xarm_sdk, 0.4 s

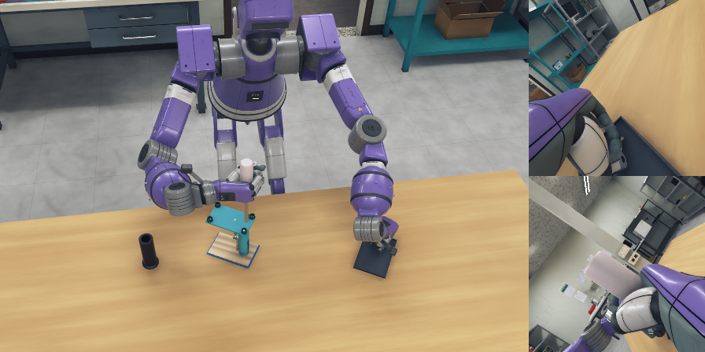R 506 -59 339, -68 73 5, 74 68 3, 0, tips 35 63 103, 20 37 70, 6 36 69, -9 32 63. L 557 317 1, -6 6 -100, 66 -75 -9, 0, tips 18 -40 105, 19 -54 107, 7 -44 67, -10 -41 59. Base. Camera 1502 -246 1362, -68 13 -72, 17 99 3
right.set_servo_cartesian([505.7, -59.3, 339.3, 31.3, -86.9, -78.7])
right.set_gripper_position(0)
right.move_thumb(35.1, 63.1, 103.1)
right.move_index(19.7, 36.7, 69.6)
right.move_middle(5.7, 35.7, 68.8)
right.move_ring(-9.1, 32.4, 63.2)
left.set_servo_cartesian([556.6, 316.7, 1.4, -174.9, 0.2, 41.5])
left.set_gripper_position(0)
left.move_thumb(18.2, -40.5, 105.0)
left.move_index(19.0, -53.7, 106.7)
left.move_middle(6.8, -43.6, 66.9)
left.move_ring(-10.3, -41.5, 59.5)
base.move(0.0, 0.0, 0.0)

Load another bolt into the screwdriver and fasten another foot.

right.set_servo_cartesian([487.5, 0.0, 352.9, 27.5, -85.8, -71.5])
right.move_thumb(34.1, 65.5, 101.9)
right.move_index(21.0, 46.5, 57.3)
right.move_middle(4.7, 45.7, 56.8)
right.move_ring(-10.0, 41.2, 55.0)
left.set_servo_cartesian([551.7, 315.1, 25.6, -181.8, 10.8, 32.4])
left.move_thumb(18.3, -44.5, 104.2)
left.move_index(20.0, -49.7, 104.7)
left.move_middle(6.8, -44.6, 65.9)
left.move_ring(-10.3, -41.5, 58.5)
base.move(0.1, -0.2, 0.0)
